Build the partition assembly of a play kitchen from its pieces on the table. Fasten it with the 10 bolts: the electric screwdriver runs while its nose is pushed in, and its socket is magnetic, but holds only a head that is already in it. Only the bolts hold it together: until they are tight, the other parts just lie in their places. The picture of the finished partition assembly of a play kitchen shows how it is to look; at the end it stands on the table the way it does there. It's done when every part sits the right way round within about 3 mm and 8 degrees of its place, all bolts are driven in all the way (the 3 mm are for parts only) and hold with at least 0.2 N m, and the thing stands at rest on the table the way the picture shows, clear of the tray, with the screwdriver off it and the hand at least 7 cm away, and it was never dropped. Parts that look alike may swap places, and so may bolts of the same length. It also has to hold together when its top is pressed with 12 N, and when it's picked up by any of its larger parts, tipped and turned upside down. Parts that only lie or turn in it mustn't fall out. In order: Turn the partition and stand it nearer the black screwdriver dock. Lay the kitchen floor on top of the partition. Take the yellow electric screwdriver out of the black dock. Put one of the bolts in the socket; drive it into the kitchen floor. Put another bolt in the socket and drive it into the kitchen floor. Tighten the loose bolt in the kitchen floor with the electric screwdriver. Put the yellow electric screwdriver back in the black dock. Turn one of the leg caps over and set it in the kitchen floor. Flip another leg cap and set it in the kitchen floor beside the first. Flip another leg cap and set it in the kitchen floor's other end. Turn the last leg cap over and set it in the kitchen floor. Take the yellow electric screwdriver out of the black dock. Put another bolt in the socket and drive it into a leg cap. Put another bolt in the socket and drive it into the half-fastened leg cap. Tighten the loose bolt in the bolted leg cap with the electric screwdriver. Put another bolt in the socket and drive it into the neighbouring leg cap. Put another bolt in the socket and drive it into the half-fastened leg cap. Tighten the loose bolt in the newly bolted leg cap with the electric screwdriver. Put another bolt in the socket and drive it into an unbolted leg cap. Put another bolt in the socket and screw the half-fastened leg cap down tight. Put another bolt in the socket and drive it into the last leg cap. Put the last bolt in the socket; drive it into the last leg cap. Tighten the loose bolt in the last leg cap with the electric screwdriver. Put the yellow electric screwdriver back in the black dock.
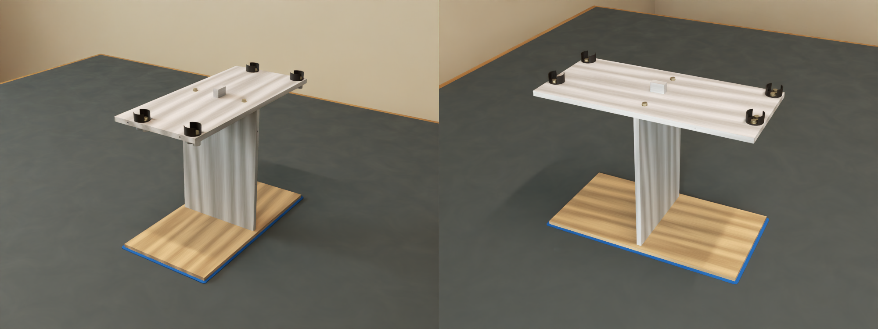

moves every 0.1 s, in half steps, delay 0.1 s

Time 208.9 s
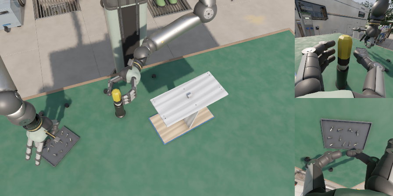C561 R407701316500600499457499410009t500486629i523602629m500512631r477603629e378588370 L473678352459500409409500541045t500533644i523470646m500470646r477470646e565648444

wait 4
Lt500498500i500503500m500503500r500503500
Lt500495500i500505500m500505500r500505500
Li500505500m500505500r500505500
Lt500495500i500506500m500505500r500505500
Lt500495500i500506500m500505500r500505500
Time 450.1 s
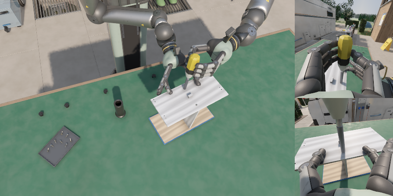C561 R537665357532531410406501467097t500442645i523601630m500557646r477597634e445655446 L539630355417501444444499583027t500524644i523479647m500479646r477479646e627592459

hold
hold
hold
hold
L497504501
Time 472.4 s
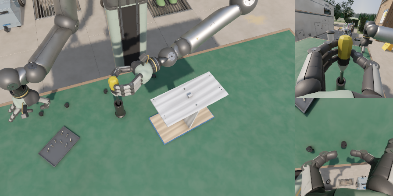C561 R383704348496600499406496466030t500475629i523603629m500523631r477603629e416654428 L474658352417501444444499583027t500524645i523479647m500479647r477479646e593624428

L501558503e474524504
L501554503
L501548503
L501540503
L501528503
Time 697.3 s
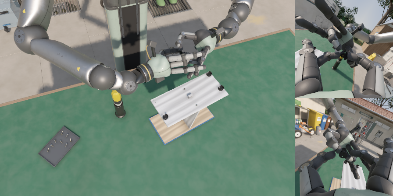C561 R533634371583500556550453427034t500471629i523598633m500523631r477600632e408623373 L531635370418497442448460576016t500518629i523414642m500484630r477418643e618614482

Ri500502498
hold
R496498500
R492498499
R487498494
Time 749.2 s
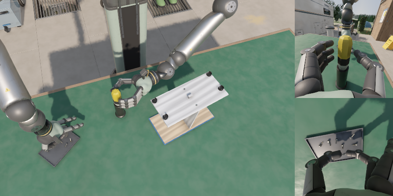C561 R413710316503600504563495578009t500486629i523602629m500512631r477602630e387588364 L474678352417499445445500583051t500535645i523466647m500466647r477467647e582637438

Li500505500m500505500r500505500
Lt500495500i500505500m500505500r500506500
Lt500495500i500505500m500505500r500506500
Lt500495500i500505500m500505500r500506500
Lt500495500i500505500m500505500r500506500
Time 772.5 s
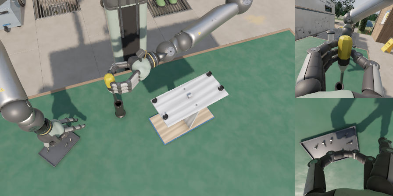C561 R416708319512599510574485565000t500491628i523588640m500504630r477594636e385593368 L470649348418508443442491581027t500524644i523479646m500479647r477479647e590627432

R542488538528552475500 L486500487514496497500
R542486538528552475500 L493502495507498499500
R541484540530552476500
R542484538533550475500
R543486536535548476500
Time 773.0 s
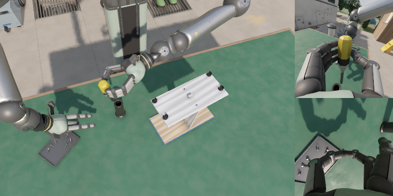C561 R427705328538590521588458521000t500491628i523588640m500504630r477594636e382596371 L467650345420514441440485579027t500524644i523479646m500479647r477479647e588627430

R541486535536548477500 L501498503
R543486536537546475500
R541486535538546473500
R538486532539544476500
R537486531539542476500
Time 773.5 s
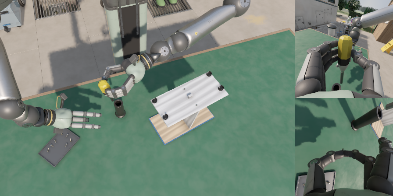C561 R440701338570566525570441460000t500491628i523588640m500504630r477594636e378605379 L467650345420514441440485579027t500524644i523479646m500479647r477479647e588627430

R537486529539538476500t500503498
R534488528539536476500
R532488527537534475500e490532537
R528488525535532476500
R526488525535530476500
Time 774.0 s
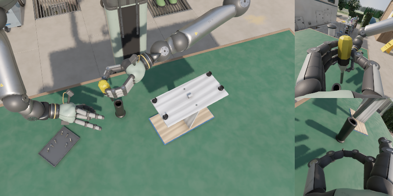C561 R449698344589543518540450423000t500491628i523588640m500505630r477594636e375612388 L467650345420514441440485579027t500524644i523479646m500479647r477479647e588628430

R525490524535528476500
R523492521532526477500
R522492520530524476500
R522492520530524476500
R522492520530522476500
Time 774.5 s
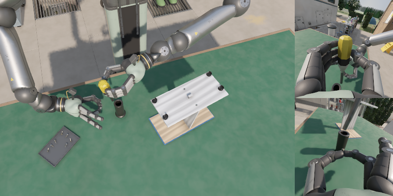C561 R456695349599516502506476403000t500491628i523588640m500505630r477594636e375624403 L467650345420514441440485579027t500524644i523479646m500479647r477479647e588628429

R522492519527520477500
R522492514523518482500
R524494510518514484500m500496498
R525496507511510490500t500504498i500498502m500495498r500499501
R524496504507506494500t500504497i500496503m500494497r500498501 Lm500515494
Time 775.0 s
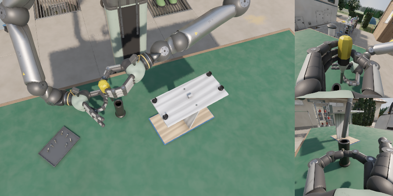C561 R461694352599500488488497401000t500491628i523588640m500505630r477594636e378632413 L467650345420514441440485579027t500524644i523479646m500479647r477479647e588628429

R521498503t500505497i500494504r500497502
R514498502i500496502r500497502
Rr500494504
R501498503i500498501
Rt500504497i500497501m500495497
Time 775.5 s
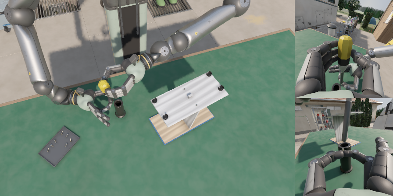C561 R465694352599498486486501401000t500491628i523583643m500504630r477590639e380634416 L467650345420514441440485579027t500524644i523479646m500480646r477479647e588628429

Rt500503498i500499500m500497499r500500499
Ri500503498r500502498
Ri500506497
Ri500506497r500501499
hold
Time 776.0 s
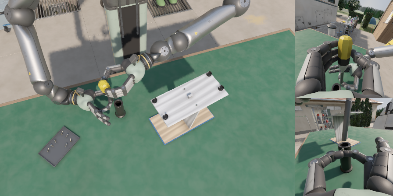C561 R465694352599498486486501401000t500491628i523585642m500504630r477588640e380634416 L467650345420514441440485579027t500524644i523479646m500480646r477479647e588628429

hold
Ri500502499r500501500
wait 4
Rr500500499
hold
hold
hold
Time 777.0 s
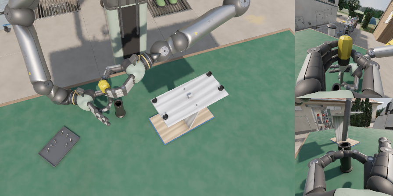C561 R465694352599498486486501401000t500491628i523589640m500504630r477588640e380634416 L467650345420514441440485579027t500524644i523479646m500480646r477479647e588628429

R506496501
R512496499r500500501
R512496497
R509496500
R505498502
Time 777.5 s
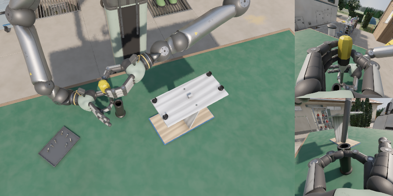C561 R467693352599498486486501401000t500491628i523589640m500504630r477589639e381635415 L467650345420514441440485579027t500524644i523479646m500480646r477479647e588628429

R504502502m500496498
Rt500504497i500499501
Ri500498501r500499501
Rt500503498i500499501m500497499r500499500
Ri500501499r500501499
Ri500501499r500502498
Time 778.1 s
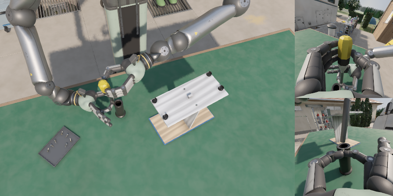C561 R467694352599498486486501401000t500491628i523587641m500504630r477588640e381635415 L467650345420514441440485579027t500524644i523479646m500480646r477479647e588628429

Ri500502498r500500499
Ri500500499r500499500
hold
hold
Rr500501500
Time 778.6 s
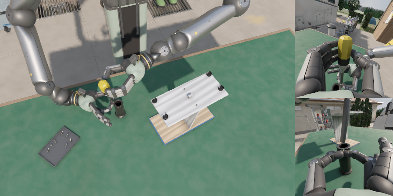C561 R467694352599498486486501401000t500491628i523588639m500504630r477589639e381635415 L467650345420514441440485579027t500524644i523479646m500480646r477479647e588628429

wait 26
Lm500514495
hold
hold
hold
hold
Rt500503497
hold
hold
hold
Rm500498500
hold
hold
hold
hold
hold
hold
hold
L502506501
R505500502 L500518500e493502497
L499520502
R505498502 L501514503
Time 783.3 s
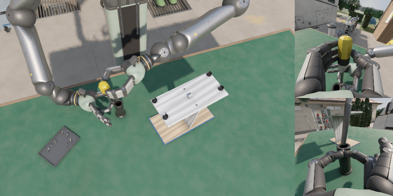C561 R467694351599498486486501401000t500491628i523588639m500504630r477589639e382635415 L467653345420514441440485579027t500524644i523479646m500480646r477479647e587628429

Ri500499501m500497500r500498501 L503508503
Rt500504498
Rm500498500
L502500505
Rr500501500 L501500507
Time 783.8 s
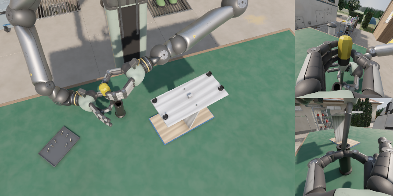C561 R467694351599498486486501401000t500491628i523587640m500504630r477587640e381635415 L467655345420514441440485579027t500524644i523479646m500480646r477480647e586629430

Ri500501500 L503500508
Rr500501499 L503498508
L501500507
L504500517493500501500
L505500528481500503500
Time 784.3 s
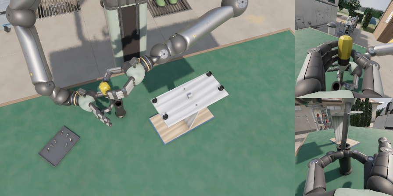C561 R467694352599498486486501401000t500491628i523589640m500504630r477588640e381635415 L467654346420513441440486579027t500524644i523480646m500480646r477479647e587629430

L508502536474500504500
L511504535474500504500
L509508524483500504500
L507510510493500501500
L505510502
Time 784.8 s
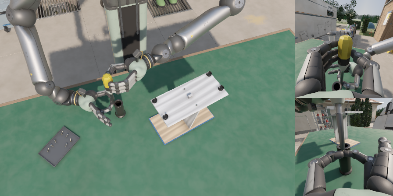C561 R467694352599498486486501401000t500491628i523588640m500505630r477588639e382635415 L469654353420499440440499580027t500524644i523480646m500480646r477480647e587633437

Le500498496
hold
Rt500504497i500499500m500496499r500499501
Rm500497500 L502502501
Rm500496499 L501498503
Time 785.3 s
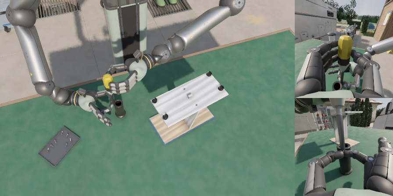C561 R467694352599498486486501401000t500491628i523587640m500505630r477588640e381635415 L469655353420499440440499580027t500524644i523480646m500480646r477480647e587633437

Ri500498501m500495499r500497502 L501498503
Rt500505496i500496502m500495498r500495502
Rt500506496i500494503m500494498r500495503 L502500501
Ri500494503r500494503
Ri500495503r500495502
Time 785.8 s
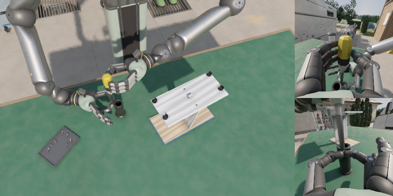C561 R467694352599498486486501401000t500491628i523583642m500505630r477583642e381635415 L469654353420499440440500580027t500524644i523480646m500480646r477480647e587633437

Ri500496502r500496502
hold
Rt500503498i500499500m500496499
Rt500501500i500501499m500499500r500501500
Rt500499500i500502499m500501500r500501499
hold
Rt500498500m500502500
Rt500498500
Rt500496500m500505501
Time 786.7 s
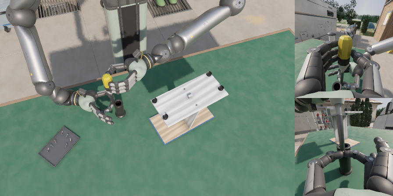C561 R467694352599498486486501401000t500490628i523580644m500505629r477580644e382635415 L469654353420499440440499580027t500524644i523480646m500480646r477480647e587633437

Rt500496500
R504498502t500496500m500506502
Rt500499500m500505502
Rm500505502
Rt500501500m500503502
